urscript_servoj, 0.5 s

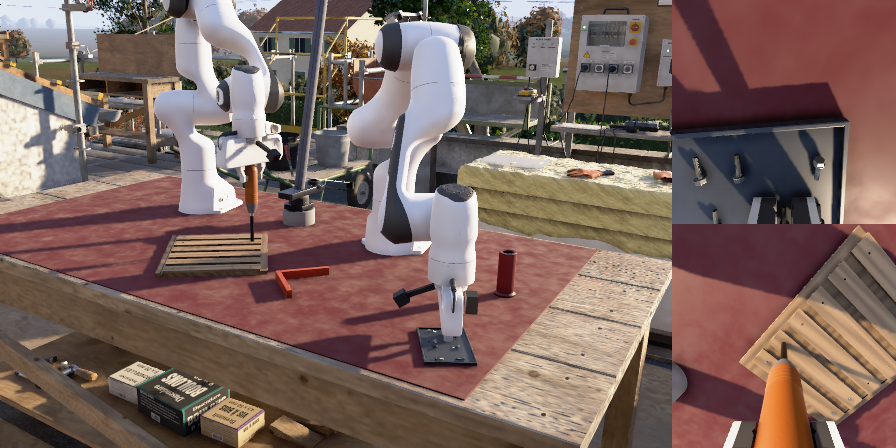R joints 38 -4 25 146 4 37 -21, 272 42 959, 0 2 -100, 99 -17 0, 34. L joints -42 36 2 121 -4 23 -100, 499 724 776, 0 1 -100, -89 -46 -1, 9. Camera 1625 1195 1341, -80 -52 -28, -55 84 1
servoj([0.6600, -0.0784, 0.4307, 2.5454, 0.0615, 0.6461, -0.3582]) # right
rq_move(145) # right
servoj([-0.7354, 0.6257, 0.0380, 2.1070, -0.0655, 0.4071, -1.7455]) # left
rq_move(225) # left

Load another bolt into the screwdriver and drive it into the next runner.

servoj([0.6703, -0.1259, 0.4213, 2.5426, 0.0965, 0.6858, -0.4608]) # right
rq_move(176) # right
rq_move(254) # left
